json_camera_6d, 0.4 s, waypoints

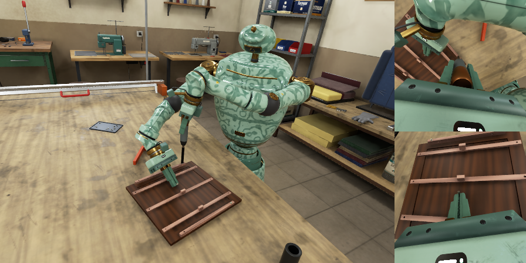R -87 194 881, 50 86 -6, -62 31 -72, 2. L -55 -11 927, -28 83 48, 23 -43 87, 30. Base. Camera 598, 8 -89 -45
{"right": {"position": [-0.087, 0.194, 0.881], "rotation": [0.608, -0.397, -0.688, -0.616, 0.311, -0.724], "gripper": 0.002}, "left": {"position": [-0.055, -0.011, 0.927], "rotation": [-0.930, -0.361, 0.070, 0.232, -0.430, 0.873], "gripper": 0.030}, "base": [0.000, 0.000, 0.000]}

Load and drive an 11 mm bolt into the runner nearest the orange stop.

{"right": {"position": [-0.086, 0.194, 0.881], "rotation": [0.612, -0.390, -0.687, -0.616, 0.308, -0.724], "gripper": 0.000}, "left": {"position": [-0.055, -0.019, 0.923], "rotation": [-0.930, -0.362, 0.068, 0.231, -0.429, 0.873], "gripper": 0.000}, "base": [0.000, 0.000, 0.001]}
